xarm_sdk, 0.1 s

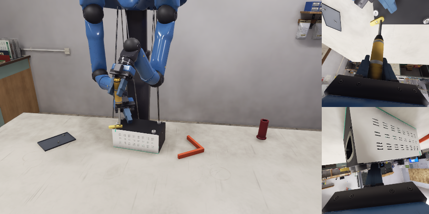R 530 91 114, 78 45 -44, -50 87 0, 0. L 588 48 269, 60 -22 -77, 34 94 0, 34. Base. Camera 1505 341 609, -91 -10 -39, -11 99 1
right.set_servo_cartesian([530.5, 90.8, 114.1, -179.8, 64.0, -149.8])
right.set_gripper_position(0)
left.set_servo_cartesian([588.0, 48.4, 269.4, 179.7, 39.4, 159.6])
left.set_gripper_position(307)
base.move(0.0, 0.0, 0.0)

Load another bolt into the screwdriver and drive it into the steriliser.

right.set_servo_cartesian([529.9, 89.8, 105.1, -179.7, 62.6, -149.7])
right.set_gripper_position(18)
left.set_servo_cartesian([588.7, 48.5, 269.4, 179.9, 39.2, 159.8])
left.set_gripper_position(219)
base.move(0.0, 0.1, 0.0)
